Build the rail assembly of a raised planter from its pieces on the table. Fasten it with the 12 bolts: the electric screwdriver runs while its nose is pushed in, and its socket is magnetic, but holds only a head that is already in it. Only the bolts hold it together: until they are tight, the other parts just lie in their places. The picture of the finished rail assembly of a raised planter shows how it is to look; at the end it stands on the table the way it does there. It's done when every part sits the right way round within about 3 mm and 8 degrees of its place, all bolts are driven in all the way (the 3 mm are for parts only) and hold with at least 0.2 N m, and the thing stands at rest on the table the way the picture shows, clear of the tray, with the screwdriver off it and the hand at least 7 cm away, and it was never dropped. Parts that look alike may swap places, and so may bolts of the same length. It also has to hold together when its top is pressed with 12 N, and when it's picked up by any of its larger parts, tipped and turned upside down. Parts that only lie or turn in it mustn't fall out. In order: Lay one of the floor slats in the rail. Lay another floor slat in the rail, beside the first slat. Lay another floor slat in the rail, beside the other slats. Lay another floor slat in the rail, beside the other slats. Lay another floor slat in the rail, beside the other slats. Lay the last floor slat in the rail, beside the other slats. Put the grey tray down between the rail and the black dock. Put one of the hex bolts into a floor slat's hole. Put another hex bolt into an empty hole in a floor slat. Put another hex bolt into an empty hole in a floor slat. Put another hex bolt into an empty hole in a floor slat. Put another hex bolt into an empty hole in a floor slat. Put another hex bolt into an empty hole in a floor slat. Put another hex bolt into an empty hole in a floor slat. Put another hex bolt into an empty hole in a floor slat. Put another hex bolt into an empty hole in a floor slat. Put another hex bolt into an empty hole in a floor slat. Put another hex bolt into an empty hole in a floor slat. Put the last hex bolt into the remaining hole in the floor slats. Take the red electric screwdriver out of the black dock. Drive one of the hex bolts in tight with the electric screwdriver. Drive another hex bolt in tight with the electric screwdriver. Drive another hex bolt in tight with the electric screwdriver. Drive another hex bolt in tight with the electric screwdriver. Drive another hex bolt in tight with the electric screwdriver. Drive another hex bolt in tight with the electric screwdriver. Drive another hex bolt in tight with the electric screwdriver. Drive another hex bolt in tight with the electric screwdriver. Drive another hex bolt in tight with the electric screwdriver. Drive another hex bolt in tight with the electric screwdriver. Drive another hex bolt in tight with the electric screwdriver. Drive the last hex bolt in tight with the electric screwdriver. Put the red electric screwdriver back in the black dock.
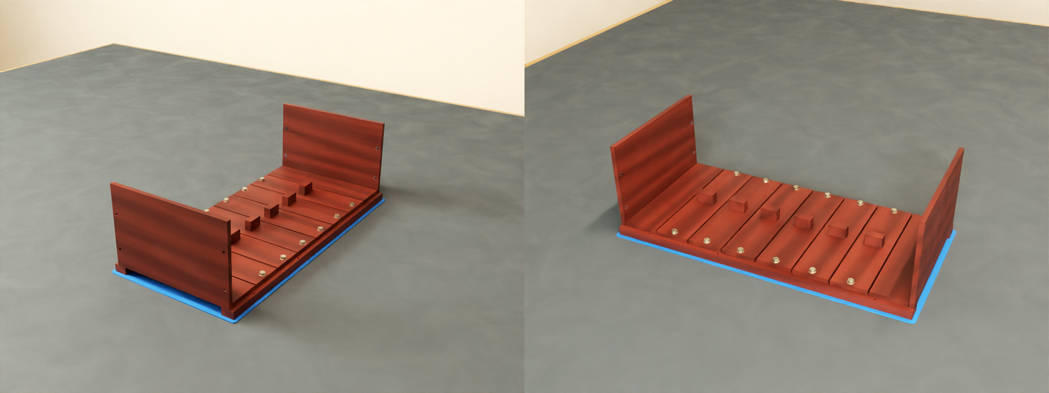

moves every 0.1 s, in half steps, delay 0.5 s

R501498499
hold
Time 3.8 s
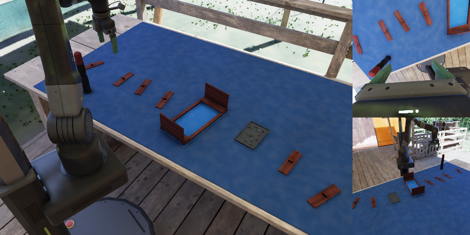C543 R424660532501600499560499420110e409563448

R500500497
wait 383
R501492499
R501476499
R501456496
R501432496
R500416497
R500408497
R500408497
R501412499
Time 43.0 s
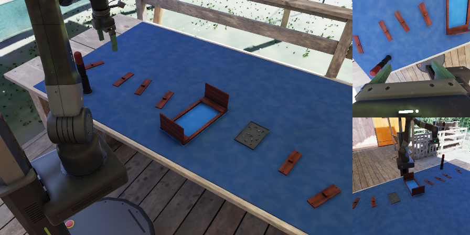C543 R425656532501600499560499420110e409563447

R501422499
R501444499
R500464497
R500484497
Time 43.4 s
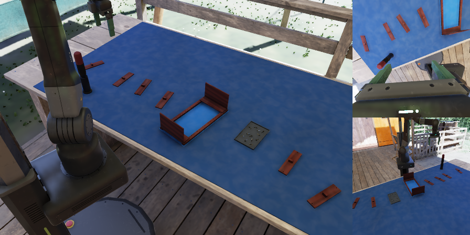C543 R424638531501600500560499420110e410562442

hold
R501500499
hold
B500501500
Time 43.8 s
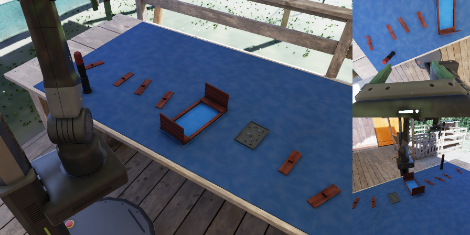C543 R424623531501600500560499420110e410561440

B497508500
B493520500
B489534500
B485546500
B483553500
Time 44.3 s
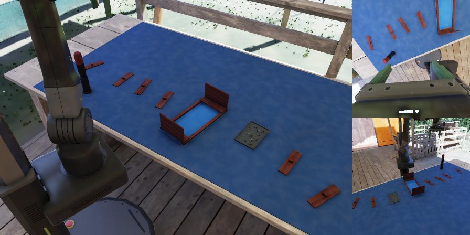C543 R424622531501600499560499420110e410561440

B482555500
B483552500
B485545500
B489534500
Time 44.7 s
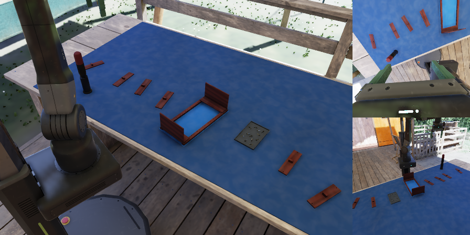C543 R416622537500600500560499420110e403561444

B493521500
hold
hold
hold
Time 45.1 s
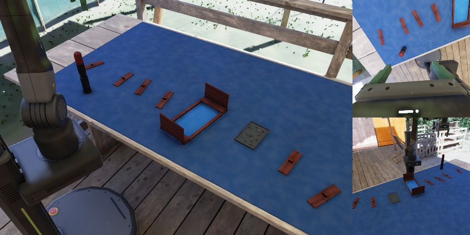C543 R395622552501600499560499420110e383561459

hold
hold
hold
hold
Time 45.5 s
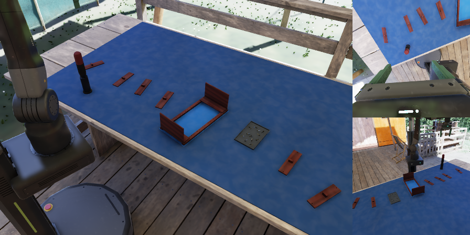C543 R389622556501600499560499420110e374561464

hold
hold
hold
hold
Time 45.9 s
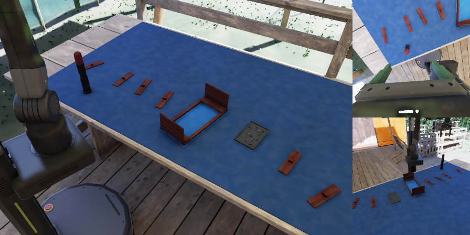C543 R389622556501600499560499420110e374561465

R500504497
R500516497e500516500
R501528499e500532500
R501538499e500544500
R501546499e500550500
R500554497e500558500
R500562497e500566500
R501566499e500578500
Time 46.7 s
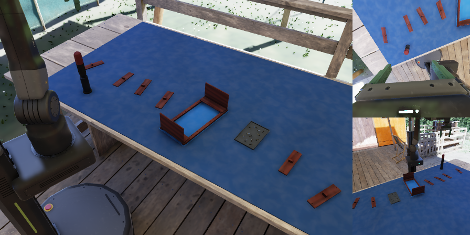C543 R389625556501600499560499420110e374562465

R501568499e501588499
R503566497e500598497
R501564496e500606494
R500560497e500610494
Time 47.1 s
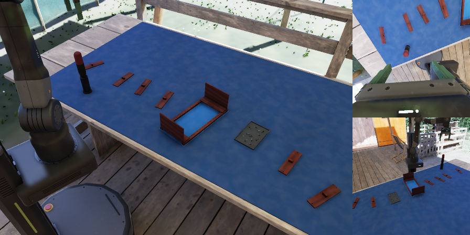C543 R389636556501600499560499420110e374572465

R500552497e500612494
R500542497e500610494
R500532497e501602493
R500522497e500588494
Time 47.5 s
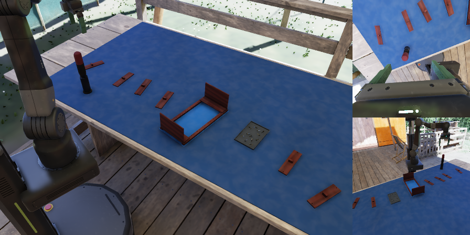C543 R389651556501600499560499420110e374582465

Re500570494
Re500550497
hold
R501500499
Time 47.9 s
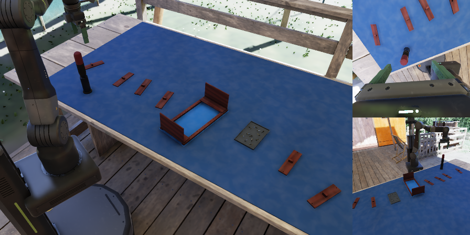C543 R389662556501600499560499420110e374592466

hold
hold
hold
hold
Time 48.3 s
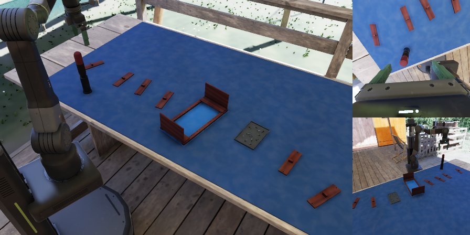C543 R389664556501600499560499420110e374602465

hold
hold
hold
hold
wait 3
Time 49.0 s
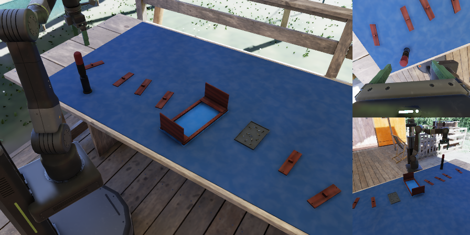C543 R389664556501600499560499420110e374603465

R503500497
R514510500500506500500
R530526504500514500460
R551546507500524500460
R568560507500532500460
R578568508500536500500
R579572509501536499460
R579572509501536499460
R579572509501538499462
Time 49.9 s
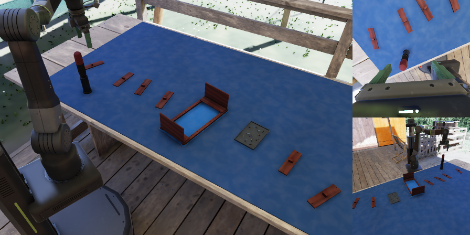C543 R393668557501600499554499416110e375603466

R581574511500538500500
R582574509500538500500
R579572509501538499500
R577572509501536499500
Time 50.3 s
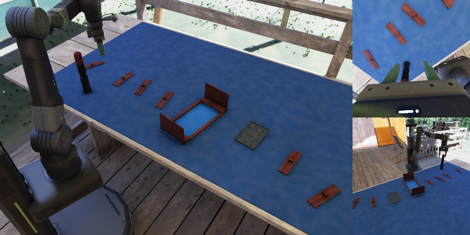C543 R410684559500600499529499404054e379605473

R577570509501536499500
R575570508501536499500
R568568507501532499500
R558564508501528499500
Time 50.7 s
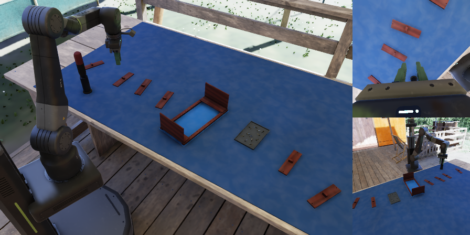C543 R428700562500600499501499400026e386609484

R540554505499518499500
R523544499499510499500
R510524498
hold
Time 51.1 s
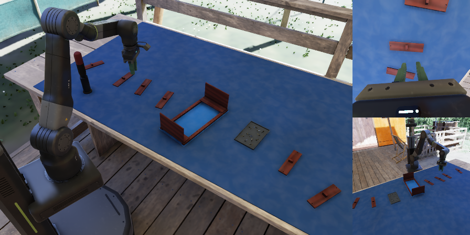C543 R444716564500600500474500403026e396615495

R499498499
hold
hold
hold
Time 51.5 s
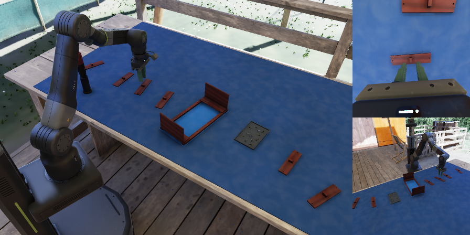C543 R452728565500600499462499407026e403622502

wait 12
R499508499501502501500
R497524500
R497534500
R497534500501500499500
R499528499
